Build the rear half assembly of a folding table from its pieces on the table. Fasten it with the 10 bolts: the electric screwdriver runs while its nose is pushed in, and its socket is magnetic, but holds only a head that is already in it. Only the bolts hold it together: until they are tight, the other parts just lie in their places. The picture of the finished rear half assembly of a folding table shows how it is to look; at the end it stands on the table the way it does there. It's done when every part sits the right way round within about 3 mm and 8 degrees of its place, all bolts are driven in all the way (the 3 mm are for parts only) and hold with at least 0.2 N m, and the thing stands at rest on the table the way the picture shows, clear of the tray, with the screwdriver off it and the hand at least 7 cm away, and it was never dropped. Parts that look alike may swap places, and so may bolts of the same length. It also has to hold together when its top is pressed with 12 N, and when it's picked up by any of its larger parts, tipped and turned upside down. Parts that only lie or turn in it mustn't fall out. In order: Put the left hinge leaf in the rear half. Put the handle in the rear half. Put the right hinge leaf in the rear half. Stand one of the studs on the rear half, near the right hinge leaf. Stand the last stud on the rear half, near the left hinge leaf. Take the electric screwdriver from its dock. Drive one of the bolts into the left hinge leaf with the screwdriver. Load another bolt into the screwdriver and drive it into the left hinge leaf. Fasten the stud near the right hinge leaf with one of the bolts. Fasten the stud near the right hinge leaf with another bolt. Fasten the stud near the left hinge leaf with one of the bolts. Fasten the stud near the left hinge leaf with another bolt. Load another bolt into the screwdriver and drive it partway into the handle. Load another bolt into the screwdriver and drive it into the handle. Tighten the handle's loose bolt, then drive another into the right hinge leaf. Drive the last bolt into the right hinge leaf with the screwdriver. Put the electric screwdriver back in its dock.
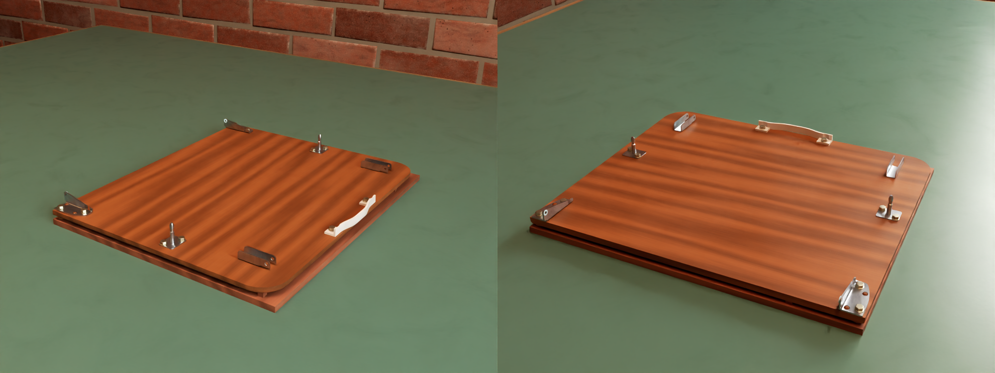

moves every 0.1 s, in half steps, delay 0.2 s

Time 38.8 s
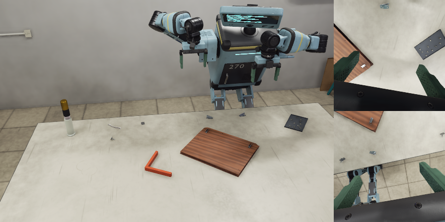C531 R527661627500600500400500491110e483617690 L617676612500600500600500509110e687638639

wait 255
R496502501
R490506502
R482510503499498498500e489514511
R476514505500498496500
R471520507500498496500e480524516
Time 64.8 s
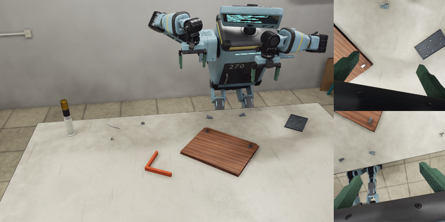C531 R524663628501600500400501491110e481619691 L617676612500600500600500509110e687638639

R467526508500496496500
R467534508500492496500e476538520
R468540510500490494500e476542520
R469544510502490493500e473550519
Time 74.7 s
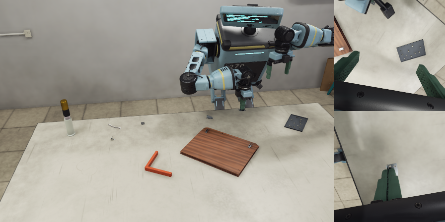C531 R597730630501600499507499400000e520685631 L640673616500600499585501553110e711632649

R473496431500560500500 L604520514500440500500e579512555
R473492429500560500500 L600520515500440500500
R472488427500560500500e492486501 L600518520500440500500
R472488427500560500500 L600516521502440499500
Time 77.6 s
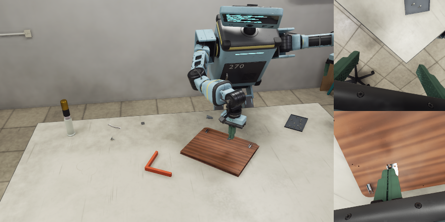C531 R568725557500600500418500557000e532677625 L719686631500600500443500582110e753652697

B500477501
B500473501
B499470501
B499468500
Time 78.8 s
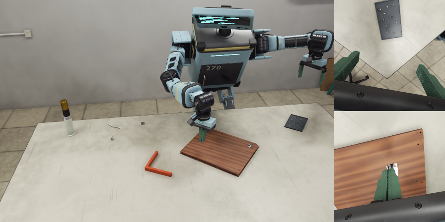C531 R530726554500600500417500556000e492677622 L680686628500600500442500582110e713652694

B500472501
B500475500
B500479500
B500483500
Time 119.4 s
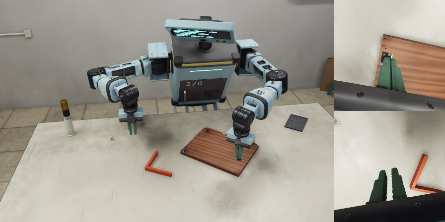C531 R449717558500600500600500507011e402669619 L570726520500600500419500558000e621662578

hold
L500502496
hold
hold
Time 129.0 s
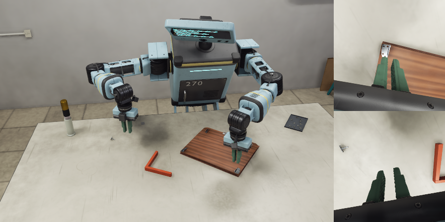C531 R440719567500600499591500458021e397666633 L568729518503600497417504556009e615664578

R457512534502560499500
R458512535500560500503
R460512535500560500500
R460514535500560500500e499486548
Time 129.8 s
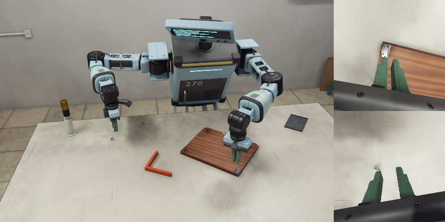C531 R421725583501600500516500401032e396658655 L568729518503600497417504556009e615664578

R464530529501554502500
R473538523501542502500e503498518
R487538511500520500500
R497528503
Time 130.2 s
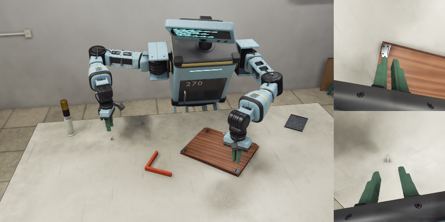C531 R414730589500600500479500402035e397655662 L568729518503600497417504556009e615664578

R500514500
R502504499500500500500
hold
hold
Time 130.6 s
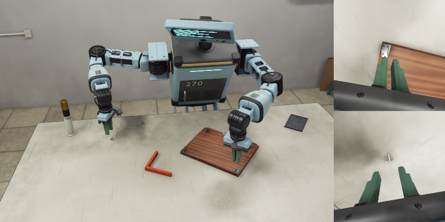C531 R413735590500600500474500403035e397655661 L568729518503600497417504556009e615664578

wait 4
R500504500
R500518500
R500532500
R501540497
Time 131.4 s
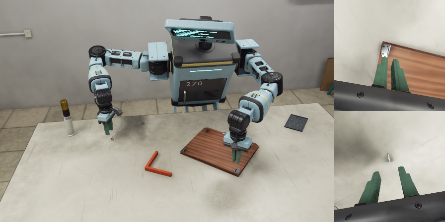C531 R413736590500600500474500403035e397656661 L568729518503600497417504556009e615664578

R503538497500502500500
R503528497
R501518497
hold
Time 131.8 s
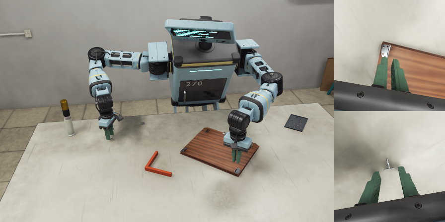C531 R414744589500600500473500404035e396657657 L568729518503600497417504556009e615664578

hold
R498500501500500500465
hold
R500500500
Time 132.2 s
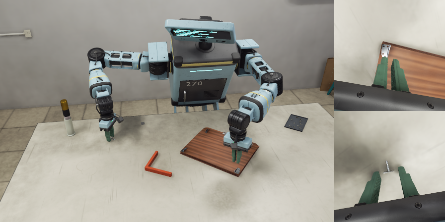C531 R414745589500600500473500404031e396657657 L568729518503600497417504556009e615664578

hold
hold
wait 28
R500496500
R500482500
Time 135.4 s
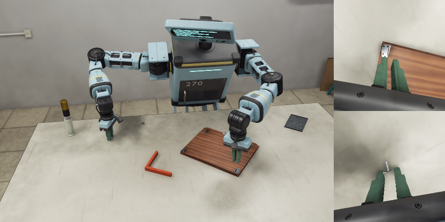C531 R414745589500600500473500404020e396657657 L568729518503600497417504556009e615664578

R504462500502500499500
R523444498504498494500
R545436495506498489500
R576448490511498485500
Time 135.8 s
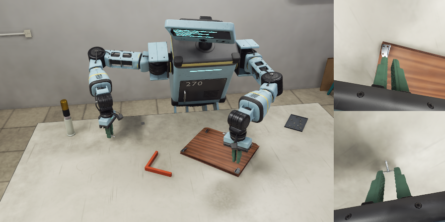C531 R416738589502600501474501403020e396656658 L568729518503600497417504556009e615664578

R598466488514496480500
R607476483515494477500
R606476481517496476500
R605478483517496476500
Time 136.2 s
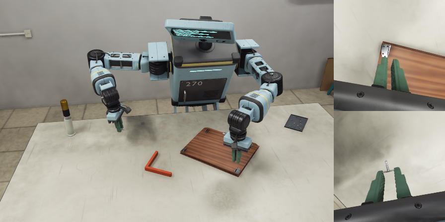C531 R435729586515598510478513403020e396660650 L568729518503600497417504556009e615664578

R605478488514496475500
R608476486514496475500
R610474486515496477500e517526423
R608474486515496477500 Le498504501
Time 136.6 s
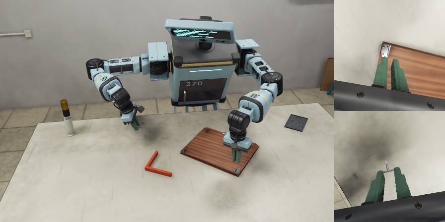C531 R461723583533591524485530406020e397667634 L568729518504600497417504556009e615664578

R603476488512498476500 L500498500
R601478489512498476500 L499486503
R601476485514498475500e533524430 L500466506501500502500
R606476485514496475500 L503448520502502512500
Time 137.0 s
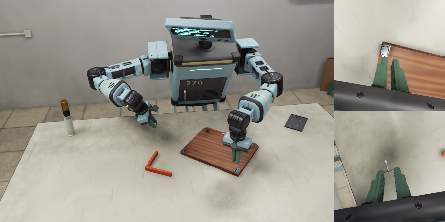C531 R481718580546583532493540408020e403672618 L568728518503600497417504556009e615664578

R606474485512496476500 L507440540507502523505
R605474488512498476500 L510434560509502535500
R601476489513498473500e547524443 L512438575512504543500
R601476485513498473500 L512438577511504545500
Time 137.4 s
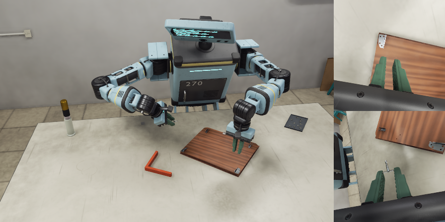C531 R504712577559569542503549413020e412678602 L569716526487599501419489557014e630660581

R604474481512498476500 L510438577511504545500
R605478483512500476500 L511440579513504544500
R604480486512500476500e565530452 L512438581512506547504e584518556
R601478485512500476500 L512434581512506547500
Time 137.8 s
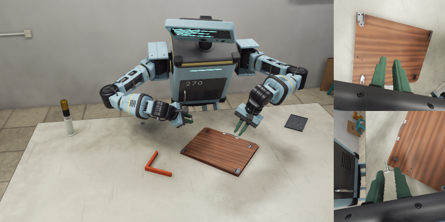C531 R530706573571550550516557419020e426684590 L572701545453587510431456557014e651663591

R601474485512498474500 L511434579511504545500
R598474486510498477500e575528467 L496452572509502541500
R589478485509500479500 L480476565508502533500
R566482488509502484500 L473498542505502519500
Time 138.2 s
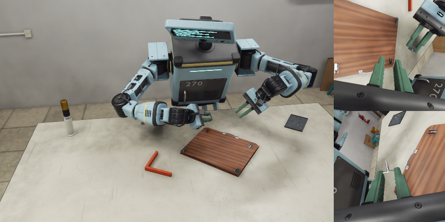C531 R549702570577535554527560424020e442691581 L573690560430570516448435555018e665667604

R540490493506502489500 L477510519503502507503
R518494497 L485508506
R506498500501500497500 L496504501501500502495
hold
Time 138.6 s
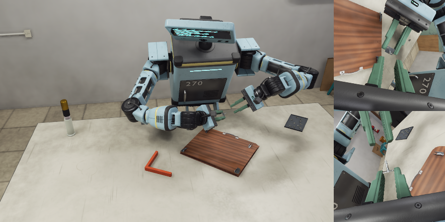C531 R559699568580526555531560427020e451694578 L568690566425563519454430554021e667671605

L500500500
hold
hold
hold
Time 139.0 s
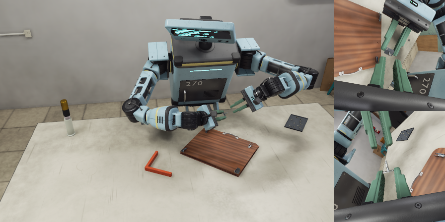C531 R560699568580525555532560427020e451695578 L568690566424563519455429554016e667671606

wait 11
L491508504501500497500
L479518506
L474524506501498497500
L476526505
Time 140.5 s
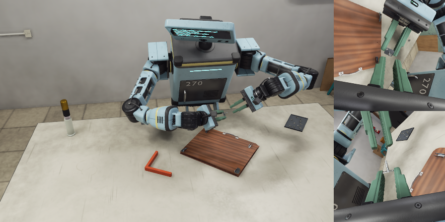C531 R560699568580525555532560427020e451695578 L567691566425563519454429554016e666671604

L481520505
L485514506
L491506504
L496502501
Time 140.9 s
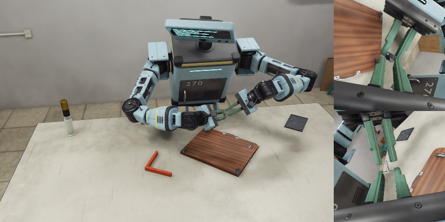C531 R560699568580525555532560427020e451695578 L562696568425564519453430553016e664673603

hold
L502500499499500498484
hold
hold
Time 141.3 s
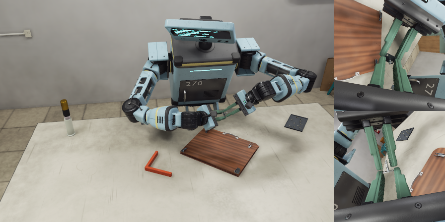C531 R560699568580525555532560427020e451695578 L561697568425564518453430553016e664673603

hold
hold
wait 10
R500500500500500500515
R500500500500500500514
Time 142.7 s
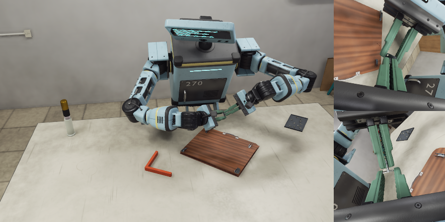C531 R560699568580525555532560427020e451695578 L562697568426564518453430553003e664673603

hold
hold
hold
L507494497
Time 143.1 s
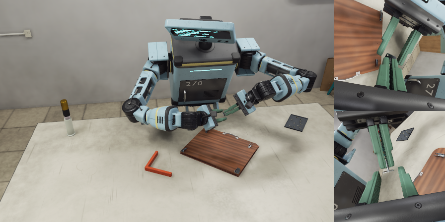C531 R560699568580525555532560427034e451695578 L562697568426565518452430553003e664673603

L519484495
L537486486501496491500
L554502473501494476500
R491498493 L557532465500492461500
R476494483e487486499 L548564464498488451500e485468482
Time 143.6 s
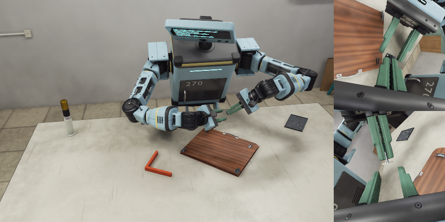C531 R560699568580525555532560427034e451695578 L569695564431570517446434552003e666670604

R456494474500502511500 L541580461498484445500
R436500467503506525500 L539580457496482444500
R432514468504510539500 L541580456494482445500
R442530477506514549500 L540578459492482445500
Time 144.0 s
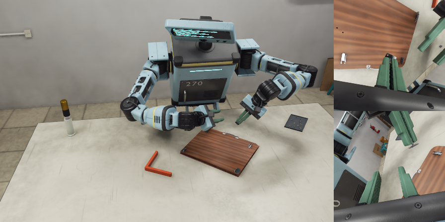C531 R551698563578531554525563427034e446690579 L579710556461592510420461545003e661664599

R454538486506518555500 L534576466492484452500
R460538490504522556500e481442496 L525574471491486461500
R460538492502524555500 L517564483492490473500
R461538494500526556500 L508546493
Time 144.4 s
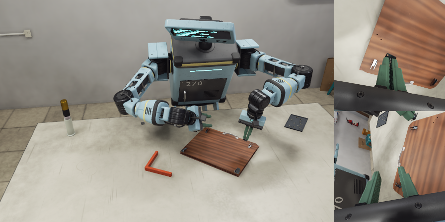C531 R541704560569555547494570429034e440679578 L586725549492600503407491536003e652664592

R461536494499530554500 L502526499499500498500
R460534492496532551500
R459536492493534550500 L500502500
R459536492493536548500e501456497
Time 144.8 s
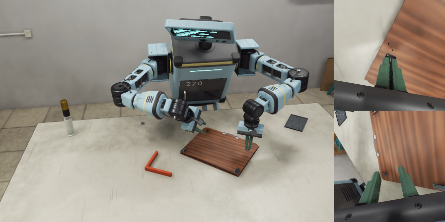C531 R532713558550579535452559435034e438669578 L588734547500600500406500534003e650666591

R459534492490538547500 Le497492499
R456532491487538546500
R458528490483538541500
R460532492483538539500
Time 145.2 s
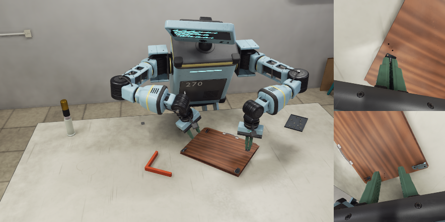C531 R522721556523596516416527453034e439659578 L588733547500600500406500534003e650665591

R469524491484532530500
R478518493486524520500
R486510497492514512500
hold
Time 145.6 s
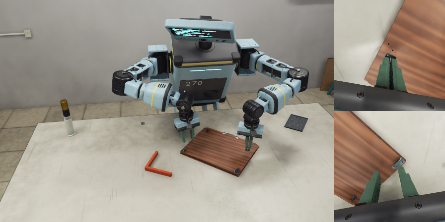C531 R514727554502600501404503473034e441656577 L588734547500600500406500534003e650665591

hold
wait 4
R500502500
hold
hold
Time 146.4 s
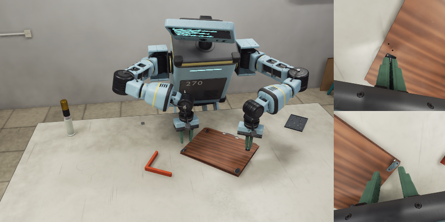C531 R514727554500600500403500475034e442656577 L588734547500600500406500534003e650665591

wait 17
L498508494
L493520488501500497500
L492528486
L496526489
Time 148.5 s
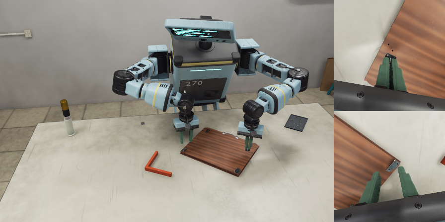C531 R514727554500600500403500475034e442656577 L587735546500600500406500534003e648666590

L499520496
hold
hold
hold
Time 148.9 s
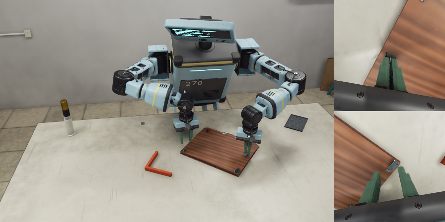C531 R514727554500600500403500475034e442656577 L586740544501600501406501534003e647669589

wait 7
L501500497
hold
L500500500
hold
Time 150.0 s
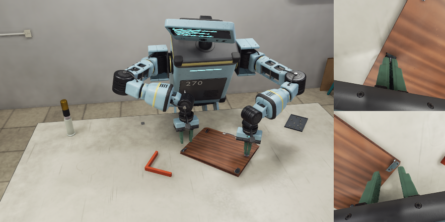C531 R514727554500600500403500475034e442656577 L587740544501600501406501534003e647669589

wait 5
L500502500
L500504500
L500506500
L500506500
